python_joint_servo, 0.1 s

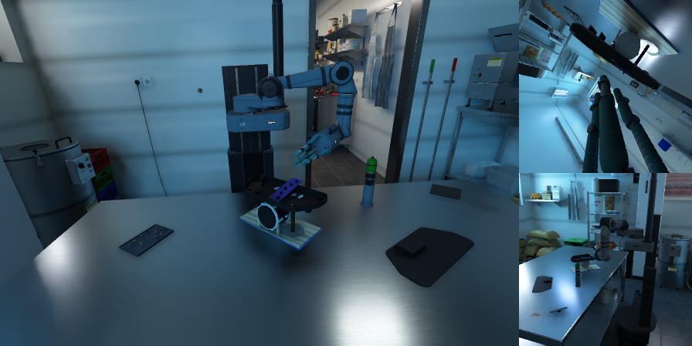R joints -42 -39 73 110 -76 90 -102, 408 185 199, 62 -76 -21, 4 30 -95, 32. Torso joints 827. Base. Camera 1293 7 512, -93 3 -37, 5 100 -5
arm.servo_j([-0.737, -0.674, 1.274, 1.919, -1.321, 1.579, -1.773])
arm.gripper.move(0.032)
torso.move(0.827)
base.move(0.000, 0.000, 0.000)

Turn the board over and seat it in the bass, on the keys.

arm.servo_j([-0.789, -0.649, 1.339, 1.858, -1.363, 1.568, -1.923])
